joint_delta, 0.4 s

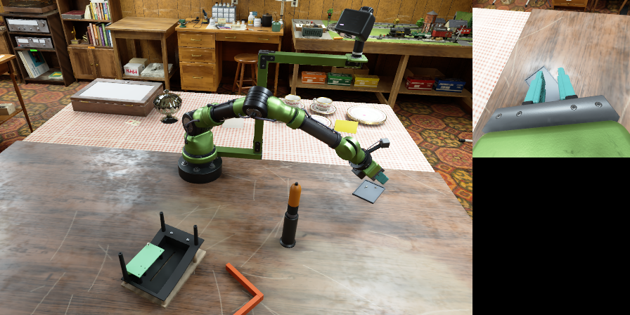R joints -48 56 42 79 4 21 115, 81 639 855, -32 68 -65, 91 42 -1, 28. Camera 1036 231 1515, -83 -7 -55, -10 99 2

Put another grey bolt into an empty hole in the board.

R507627594531538305465500
